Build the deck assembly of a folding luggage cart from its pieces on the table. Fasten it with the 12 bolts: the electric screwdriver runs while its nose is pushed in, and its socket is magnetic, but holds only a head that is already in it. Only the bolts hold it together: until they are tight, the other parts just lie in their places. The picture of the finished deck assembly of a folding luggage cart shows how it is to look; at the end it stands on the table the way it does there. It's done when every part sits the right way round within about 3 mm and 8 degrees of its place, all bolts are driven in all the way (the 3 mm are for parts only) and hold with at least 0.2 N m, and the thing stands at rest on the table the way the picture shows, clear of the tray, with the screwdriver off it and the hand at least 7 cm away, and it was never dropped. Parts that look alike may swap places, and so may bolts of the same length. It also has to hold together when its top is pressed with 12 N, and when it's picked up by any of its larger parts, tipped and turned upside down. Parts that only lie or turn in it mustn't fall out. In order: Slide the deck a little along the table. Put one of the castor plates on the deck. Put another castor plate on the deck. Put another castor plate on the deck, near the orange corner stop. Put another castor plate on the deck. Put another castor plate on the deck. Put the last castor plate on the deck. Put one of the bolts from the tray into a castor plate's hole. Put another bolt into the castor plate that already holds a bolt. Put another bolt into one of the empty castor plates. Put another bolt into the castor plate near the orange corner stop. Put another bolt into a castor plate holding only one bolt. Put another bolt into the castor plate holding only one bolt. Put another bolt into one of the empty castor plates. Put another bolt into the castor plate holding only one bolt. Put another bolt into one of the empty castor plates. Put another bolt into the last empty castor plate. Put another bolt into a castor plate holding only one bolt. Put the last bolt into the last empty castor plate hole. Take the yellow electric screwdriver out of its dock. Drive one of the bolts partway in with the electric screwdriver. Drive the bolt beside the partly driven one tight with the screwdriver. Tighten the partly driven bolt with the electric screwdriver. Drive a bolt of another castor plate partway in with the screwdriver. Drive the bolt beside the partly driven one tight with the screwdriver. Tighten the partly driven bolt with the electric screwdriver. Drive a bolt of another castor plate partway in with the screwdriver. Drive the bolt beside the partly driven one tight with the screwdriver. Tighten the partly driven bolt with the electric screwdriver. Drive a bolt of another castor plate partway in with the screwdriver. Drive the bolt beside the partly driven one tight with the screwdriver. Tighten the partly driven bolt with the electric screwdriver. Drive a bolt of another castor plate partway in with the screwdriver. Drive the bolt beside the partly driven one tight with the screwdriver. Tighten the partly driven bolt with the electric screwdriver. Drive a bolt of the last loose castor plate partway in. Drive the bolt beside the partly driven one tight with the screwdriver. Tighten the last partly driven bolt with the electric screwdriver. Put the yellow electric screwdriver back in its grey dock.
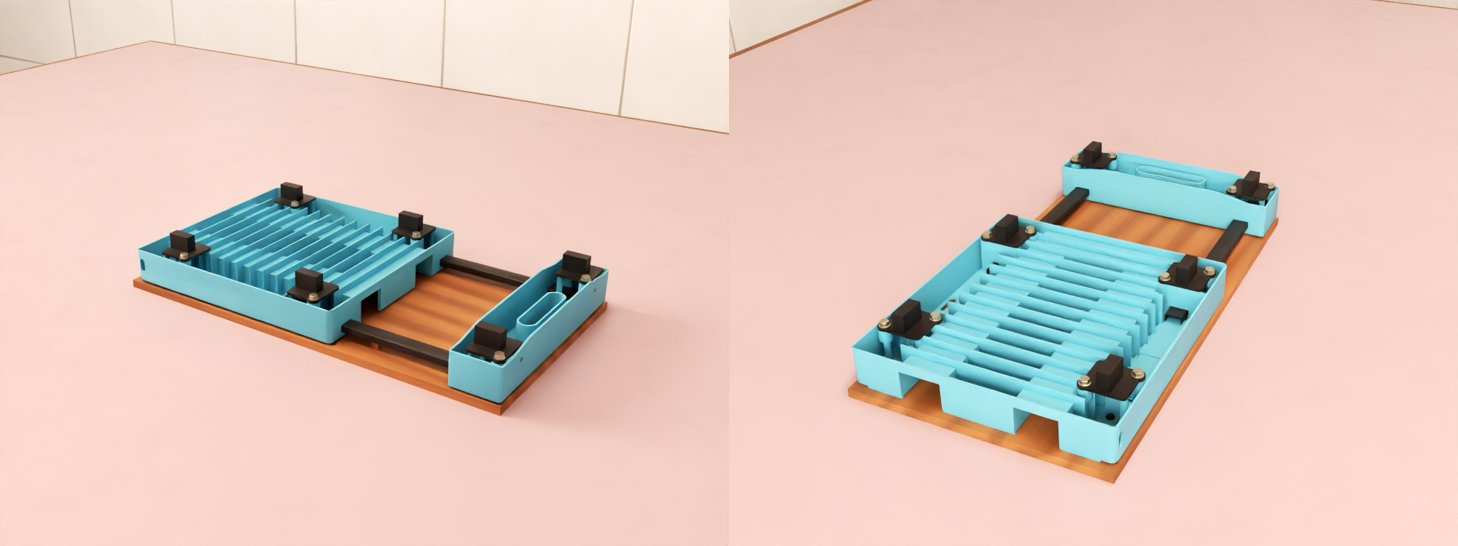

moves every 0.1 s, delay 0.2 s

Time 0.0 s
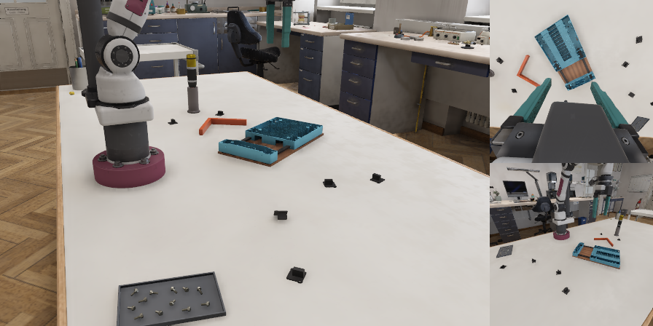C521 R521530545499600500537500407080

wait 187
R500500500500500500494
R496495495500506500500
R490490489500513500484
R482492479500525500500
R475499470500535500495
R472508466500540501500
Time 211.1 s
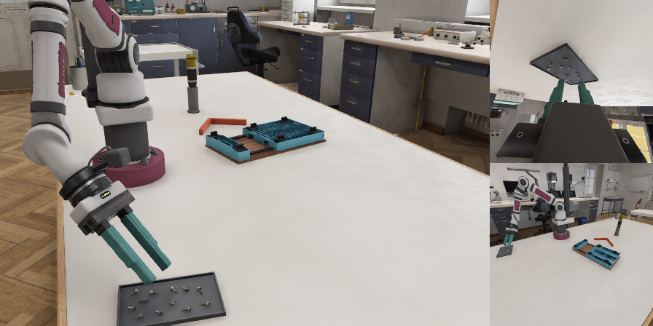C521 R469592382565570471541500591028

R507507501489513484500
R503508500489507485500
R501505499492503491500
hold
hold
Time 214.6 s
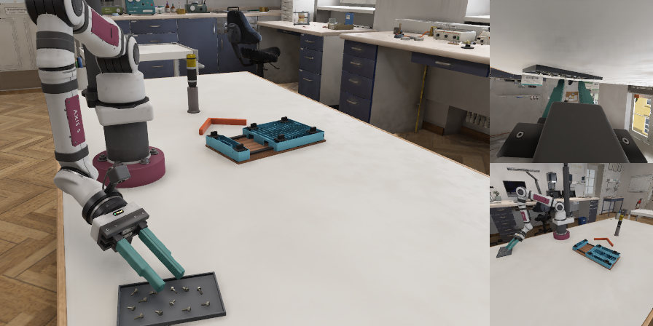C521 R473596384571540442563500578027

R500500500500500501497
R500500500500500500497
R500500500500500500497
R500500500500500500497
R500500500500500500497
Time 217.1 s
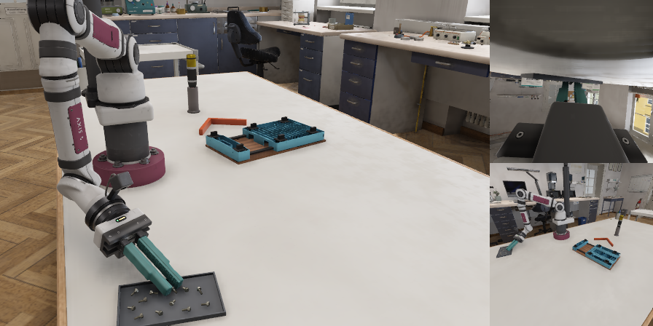C521 R473598383571539442563500577011

R500500500
hold
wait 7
R500500500500500500497
hold
hold
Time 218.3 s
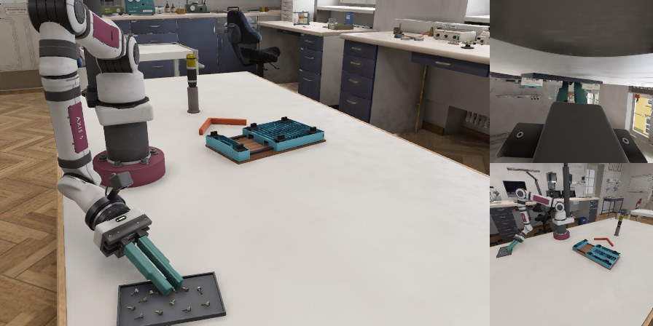C521 R473598383571539442563500577011

R500500500500500500497
hold
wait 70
R500497500
R500494500
R499492500504500505500
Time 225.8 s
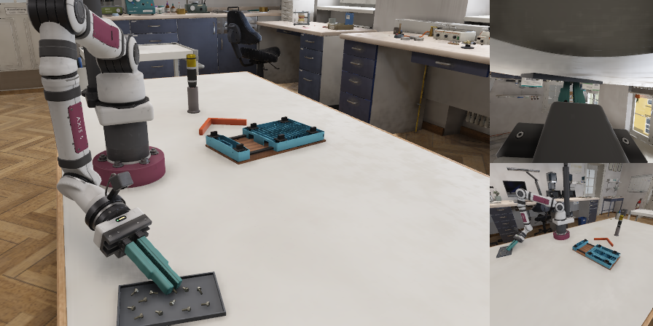C521 R473598383571539442563500577006

R499493501510500512500
R507494507512497515500
R518496514511493515500
R530497523509488513500
R539496531507483512500
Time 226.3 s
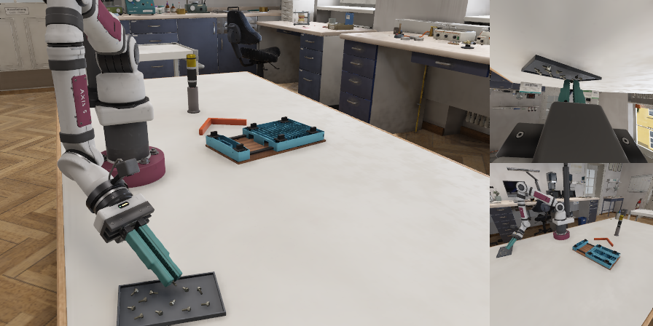C521 R474595384566555448562500578006

R543497537506481511500
R542498540506480511500
R540498542505480511500
R538497544504479512500
R536497547504479512500
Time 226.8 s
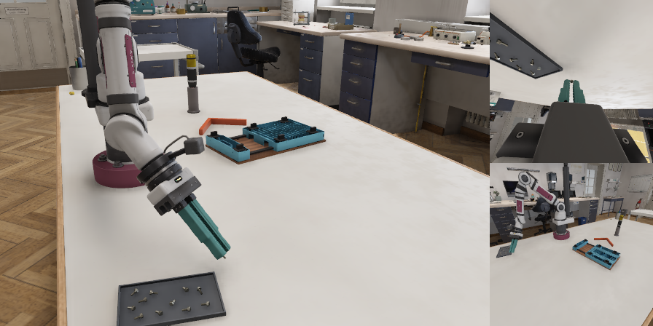C521 R494594400562574474538500592006

R533497548503479512500
R530497550502479512500
R527496550501479513500
R523497551500479513500
R519497553499479513500
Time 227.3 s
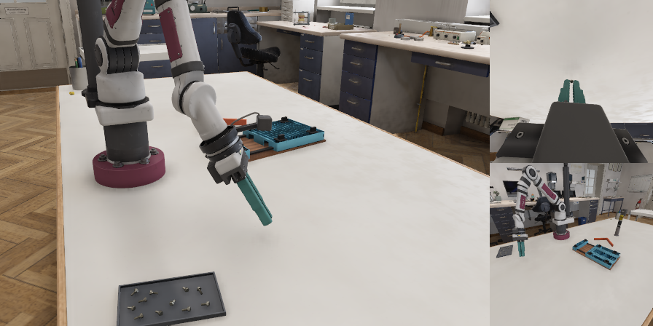C521 R510592422550587496506501600006

R513497555499478512500
R507496556498478512500
R503496557497477512500
R500497557496476511500
R496497556496476510500
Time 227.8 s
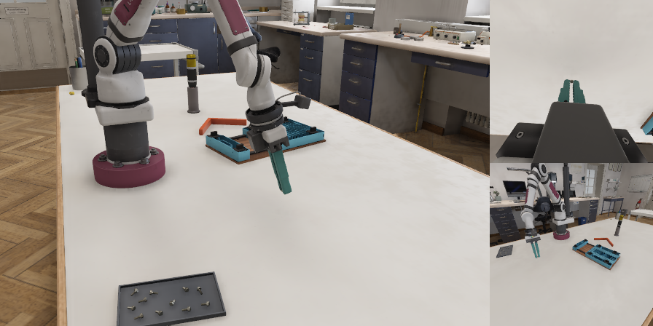C521 R521590452525596508466501594006

R493498556496476509500
R491498556496476507500
R489498555497476506500
R486499555498476505500
R484499555498476503500
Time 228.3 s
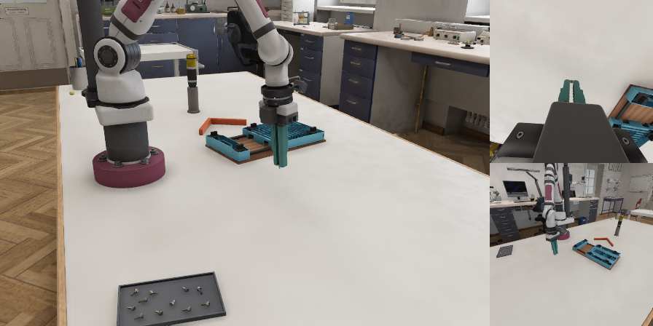C521 R520588481507600505430501571006

R481500555499476502500
R479501553500476502500
R474501550500476502500
R467501546501475502500
R461501543501474502500
